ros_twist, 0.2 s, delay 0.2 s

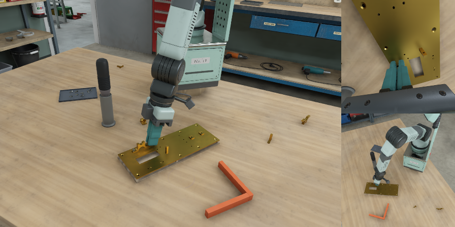R 250 381 35, 22 7 -97, -13 99 4, 6. Camera 401 960 506, -28 -80 -53, -95 31 4

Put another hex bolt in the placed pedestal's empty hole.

twist: {linear: {x: -0.001, y: 0.001, z: -0.010}, angular: {x: 0.00, y: 0.00, z: 0.00}}
gripper: {position: 0.000}
